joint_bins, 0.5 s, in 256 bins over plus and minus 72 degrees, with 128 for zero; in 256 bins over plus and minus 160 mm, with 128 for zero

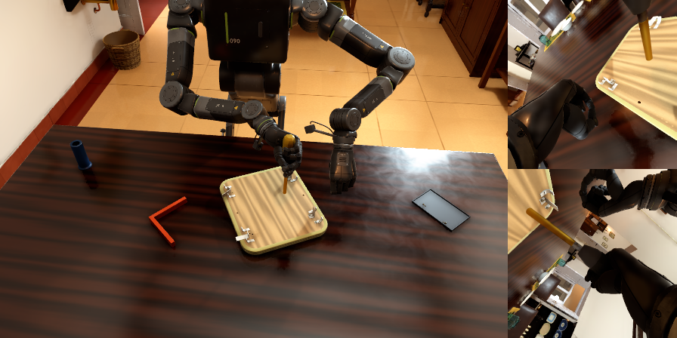R joints 54 1 -69 80 -12 -36 -30, 601 170 226, 100 0 -10, -1 99 -10, 0, tips 14 58 117, 22 48 123, 5 40 118, -10 39 73, -22 37 70. L joints 51 61 -66 102 41 -55 49, 511 318 74, 0 0 -100, -100 0 0, 0, tips 17 -41 107, 19 -51 108, 7 -44 69, -10 -41 61, -22 -40 55. Torso joints 307. Base. Camera 1360 170 943, -73 -8 -68, -11 99 -1

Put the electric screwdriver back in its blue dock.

128 127 128 126 128 129 128 0 128 128 128 128 128 128 128 128 128 128 128 128 128 128 128 128 128 128 127 129 129 127 0 128 128 128 128 128 128 128 128 128 128 128 128 128 128 128 128 71 33 128
